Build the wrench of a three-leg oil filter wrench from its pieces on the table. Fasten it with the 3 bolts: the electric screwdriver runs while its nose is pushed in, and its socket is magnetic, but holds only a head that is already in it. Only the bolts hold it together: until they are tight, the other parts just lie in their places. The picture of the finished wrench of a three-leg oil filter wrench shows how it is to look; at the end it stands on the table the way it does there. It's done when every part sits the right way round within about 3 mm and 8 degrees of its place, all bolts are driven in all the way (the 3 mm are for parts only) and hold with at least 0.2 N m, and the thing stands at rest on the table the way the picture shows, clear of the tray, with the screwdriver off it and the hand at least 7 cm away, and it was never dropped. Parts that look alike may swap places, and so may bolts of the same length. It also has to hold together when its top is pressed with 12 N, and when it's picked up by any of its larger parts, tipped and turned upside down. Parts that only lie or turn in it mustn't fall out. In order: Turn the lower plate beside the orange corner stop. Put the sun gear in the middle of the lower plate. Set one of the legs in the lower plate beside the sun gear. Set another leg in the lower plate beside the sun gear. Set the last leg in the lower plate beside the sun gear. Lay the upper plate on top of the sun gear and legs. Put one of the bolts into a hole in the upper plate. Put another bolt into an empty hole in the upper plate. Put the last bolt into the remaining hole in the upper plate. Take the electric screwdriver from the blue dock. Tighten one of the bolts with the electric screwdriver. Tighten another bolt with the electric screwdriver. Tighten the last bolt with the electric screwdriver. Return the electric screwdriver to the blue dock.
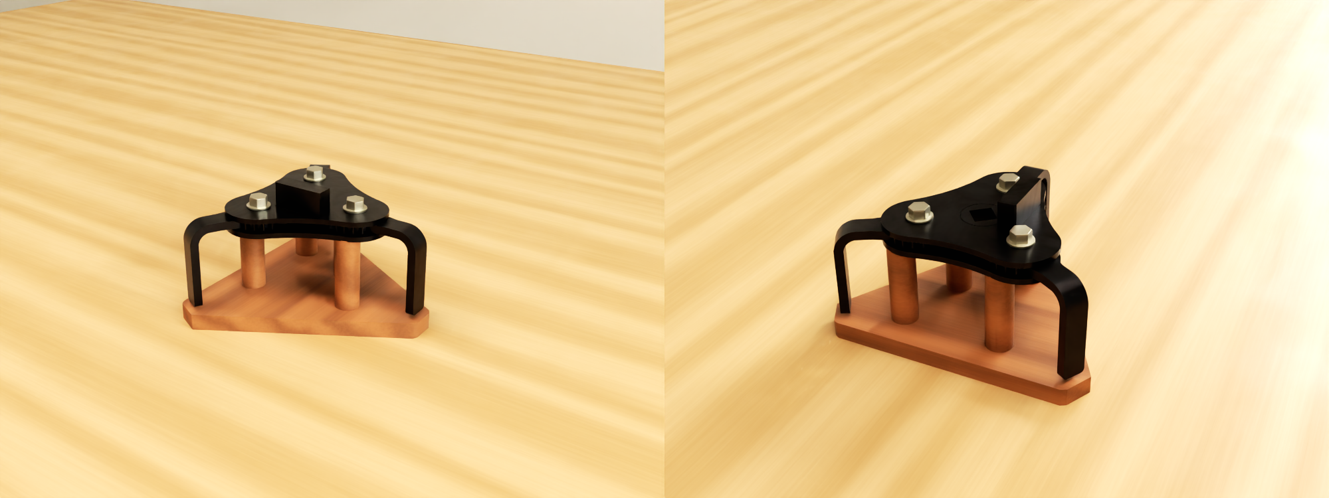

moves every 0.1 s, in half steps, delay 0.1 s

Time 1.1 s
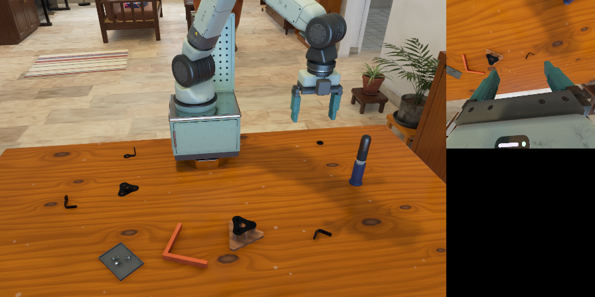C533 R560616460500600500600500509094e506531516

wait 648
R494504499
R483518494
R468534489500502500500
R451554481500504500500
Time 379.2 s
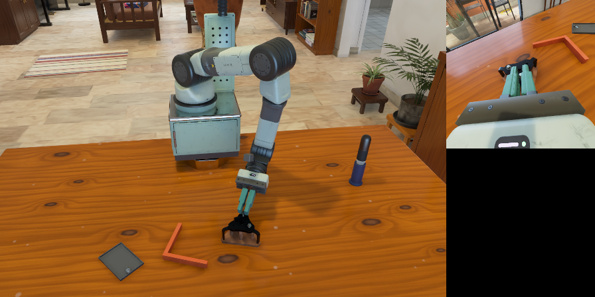C533 R513687445467541415406498535011e534582485

hold
R498504498
hold
R498502498500500500500
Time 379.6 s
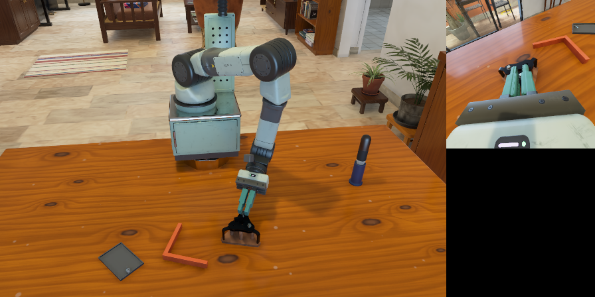C533 R513687445467540414406498535011e534583485

R500502498495500503500
R500500500489500504500
R501500504484500507500
R501500504480500508500
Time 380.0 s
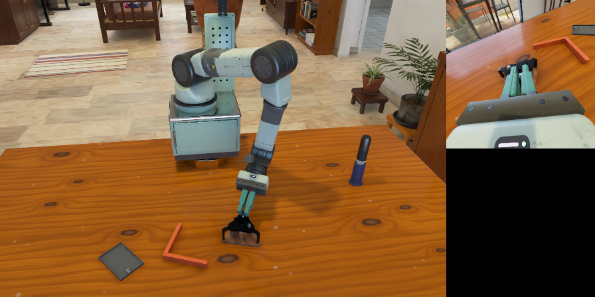C533 R513687445467537413406498535011e535585485

R501502504482500506500
R499506504487500505500
R500508502
R500508500
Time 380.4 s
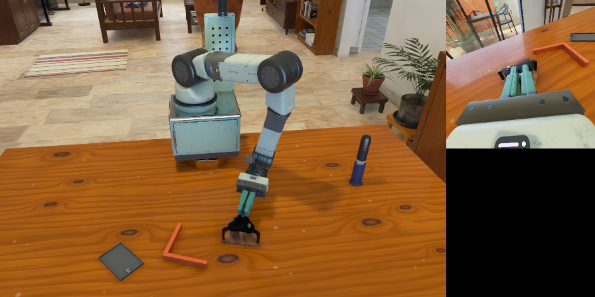C533 R513688446466525409406498535011e540593487

R500508500
R500510500
hold
R500508500
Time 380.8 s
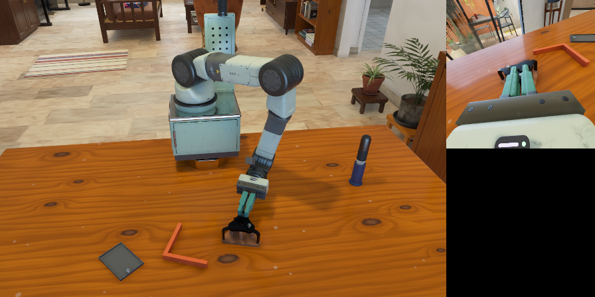C533 R513689446465523409406498535011e541595488

R500506500
hold
hold
hold
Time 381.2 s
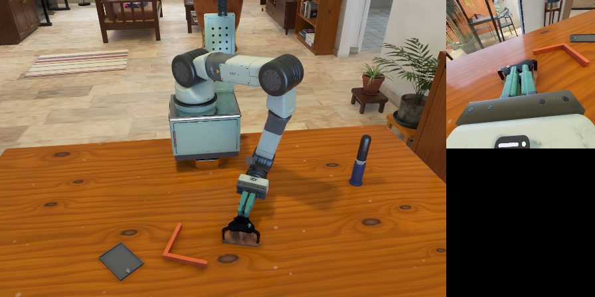C533 R513689446465523409406498535011e541595488

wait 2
Re590508619
hold
R504504501
hold
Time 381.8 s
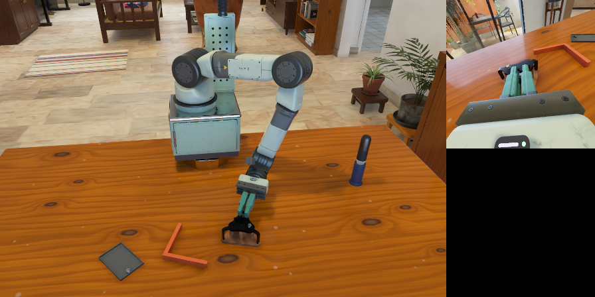C533 R513689445466523409406498535011e552596502

R500502502502500500514
R500502502502500500509
hold
hold
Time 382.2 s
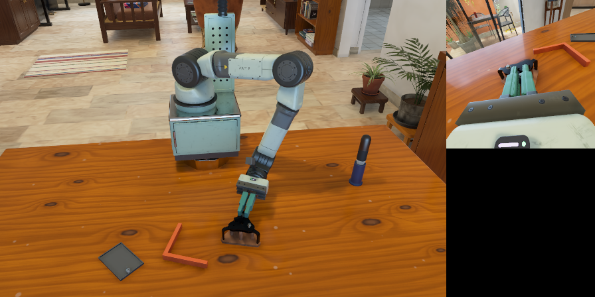C533 R513689445466524409406497535011e552596503

hold
hold
hold
hold
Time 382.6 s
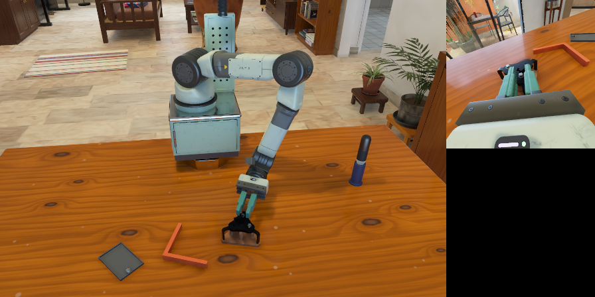C533 R513689446465524409406497535020e552596503

R500500500
R506490512
R511478523
R513470532
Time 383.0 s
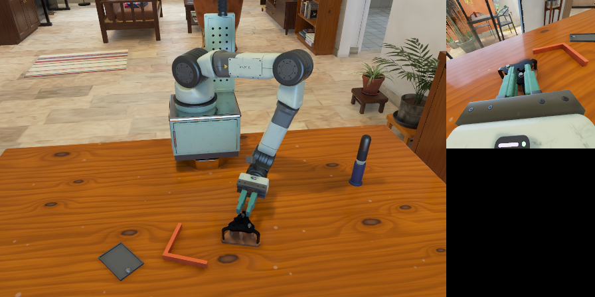C533 R513688447465524409406497535020e552595503

R511468533
R506476526
R504490511
hold
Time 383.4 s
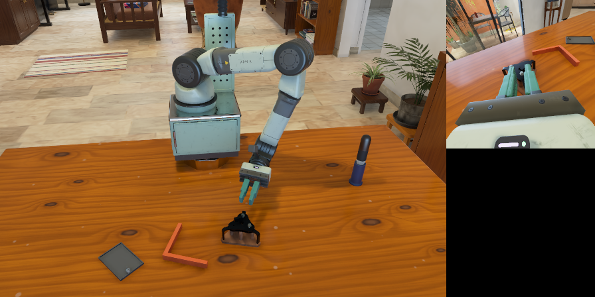C533 R515682453466525409406497535020e553589508

hold
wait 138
R500498500500500500510
R498486498500500498500
R494472492503500495500
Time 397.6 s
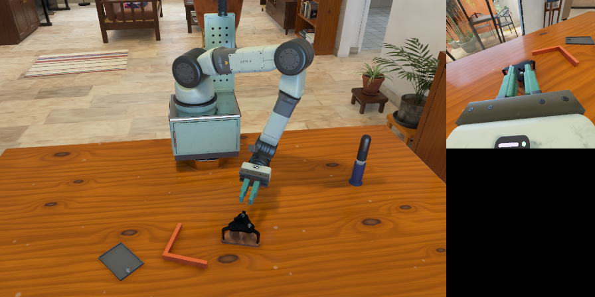C533 R515682453465525409406497535020e553588508

R472472479515504481500
R448480466531510462500
R426488457542518448500e367372417
R414490454545524438500
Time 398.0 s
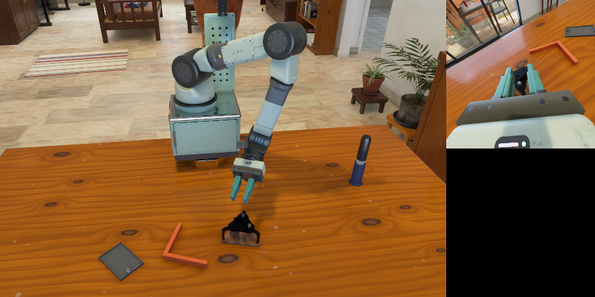C533 R508677448468544416409509540030e544574502

R408494453542536432500
R414496454536550430500
R427500461527562434500
R432500466521570435500
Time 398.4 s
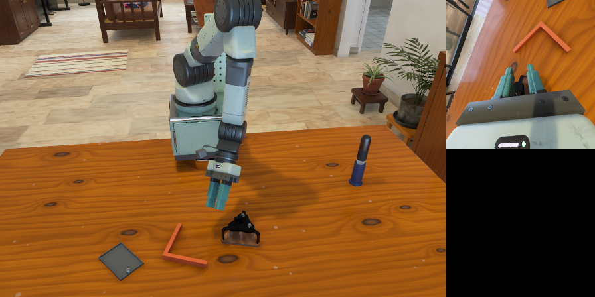C533 R490676438477578442437533570030e509552488

R437504469517576442500e400484482
R438506468514582446500
R447510470512584454500
R449510472512588458500
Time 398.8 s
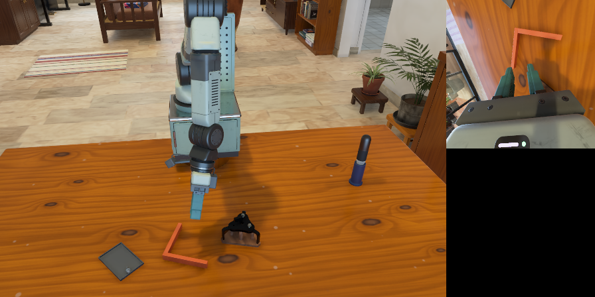C533 R476677431485592463501537593030e488547484

R459508472508588463500
R457508472506592466500
R457508472507592471500
R457510474506594475500
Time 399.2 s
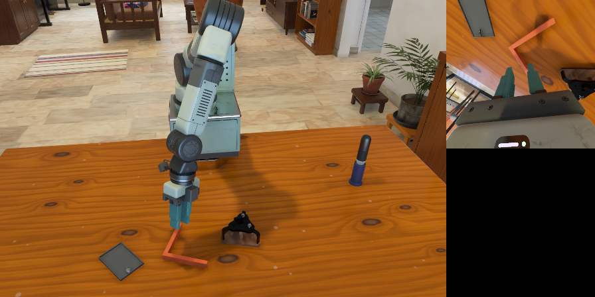C533 R467679425490597477566524571030e499555480

R460512477505594477500
R462514477505596479500e511558468
R464512480504596482500
R467512482504596484500
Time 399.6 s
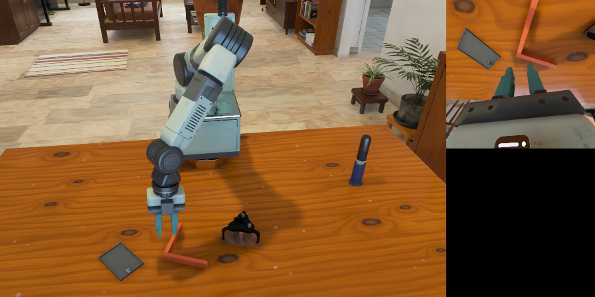C533 R458681420494599487599508513030e503567473

R465512484504596484500
R467512482503596486500e493550476
R467512482503598488500
R467514482502600490500
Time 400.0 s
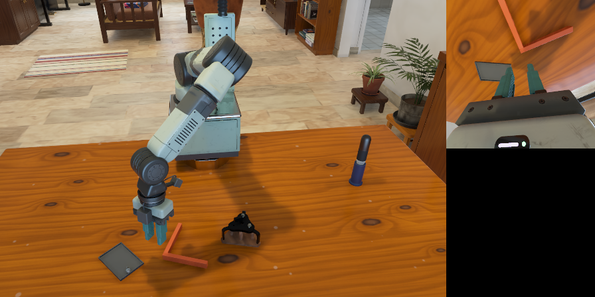C533 R452683417496600492589500454030e502578468

R465514482502598492500e484546480
R469514483502598492500
R469514483501600494500
R471512483501598494500e483542486
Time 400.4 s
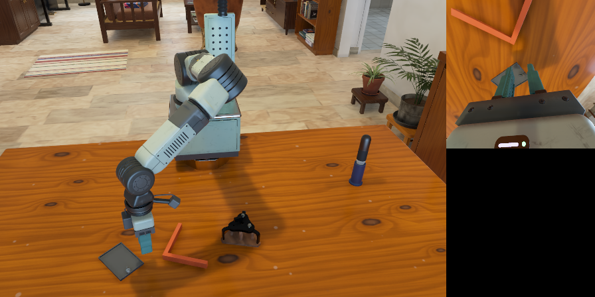C533 R444687413498600496528497404030e499587464

R471512483501600496500
R471512481501598496500
R471514481503598497500
R471516483503598497500e472540488
